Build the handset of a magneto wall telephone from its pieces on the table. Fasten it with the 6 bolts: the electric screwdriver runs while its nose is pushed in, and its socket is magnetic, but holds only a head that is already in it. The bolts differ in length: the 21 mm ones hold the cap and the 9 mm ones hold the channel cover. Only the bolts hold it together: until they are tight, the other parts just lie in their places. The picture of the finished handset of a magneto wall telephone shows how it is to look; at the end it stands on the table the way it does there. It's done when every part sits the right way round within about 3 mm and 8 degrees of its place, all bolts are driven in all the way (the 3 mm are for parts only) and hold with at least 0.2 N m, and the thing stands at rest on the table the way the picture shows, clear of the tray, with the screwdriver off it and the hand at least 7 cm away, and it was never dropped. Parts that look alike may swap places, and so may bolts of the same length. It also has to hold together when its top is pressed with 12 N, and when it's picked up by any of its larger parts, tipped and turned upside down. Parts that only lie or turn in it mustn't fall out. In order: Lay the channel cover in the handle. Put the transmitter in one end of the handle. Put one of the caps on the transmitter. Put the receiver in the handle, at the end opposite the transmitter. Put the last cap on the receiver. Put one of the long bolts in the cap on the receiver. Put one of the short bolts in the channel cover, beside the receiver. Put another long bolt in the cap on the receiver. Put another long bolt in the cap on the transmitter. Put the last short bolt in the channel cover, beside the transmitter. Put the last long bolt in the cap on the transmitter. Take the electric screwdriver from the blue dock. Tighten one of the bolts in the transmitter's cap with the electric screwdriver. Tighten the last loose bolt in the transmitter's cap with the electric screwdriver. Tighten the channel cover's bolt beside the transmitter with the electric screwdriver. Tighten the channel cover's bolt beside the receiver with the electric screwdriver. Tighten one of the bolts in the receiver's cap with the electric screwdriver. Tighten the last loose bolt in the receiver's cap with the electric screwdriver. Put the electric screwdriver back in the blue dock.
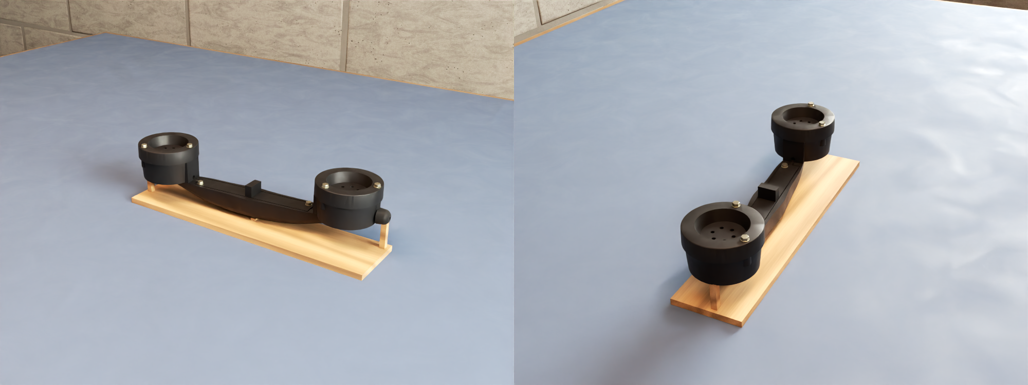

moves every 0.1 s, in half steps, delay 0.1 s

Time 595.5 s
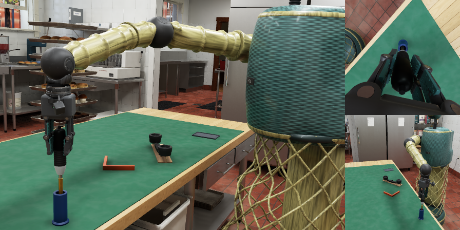C511 R428570481500600502400500495032e489485579

R502544502
R500532500e500526498
R500520500
R500508500
hold
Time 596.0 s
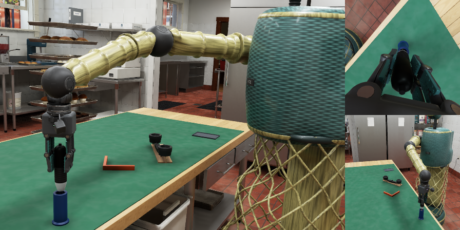C511 R428580481500600503400500495032e489491579

hold
hold
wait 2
R502498500
R502502500
R502504500
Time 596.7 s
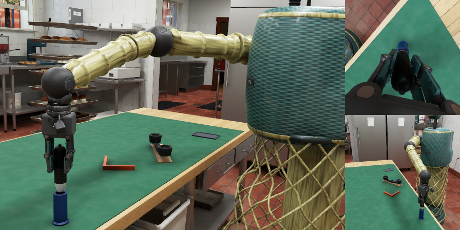C511 R428580481500600502400500495032e489491579

R502506500
R502508500
R500508500
R500506500
R502504500
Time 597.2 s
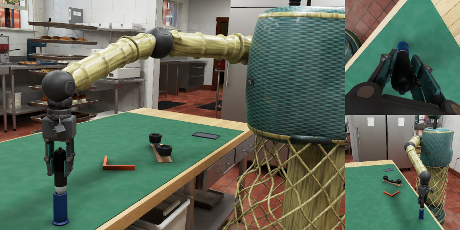C511 R428583481500600502400500495032e489493578

R502502500
R502496500
hold
hold
hold
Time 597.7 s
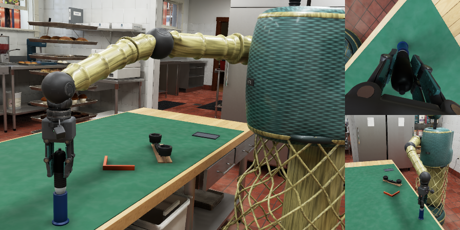C511 R428583481500600503400500495032e489493578

hold
hold
hold
R502498500500500500526
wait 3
R500500500
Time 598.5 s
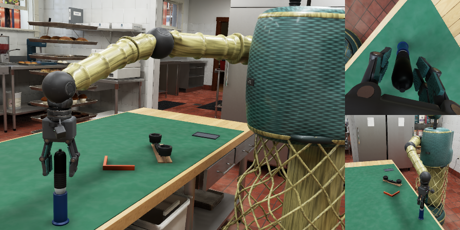C511 R429583480500600503400500495058e489492578

R500492500
R502482502
R502468502
R500456500500500500508
R498442500
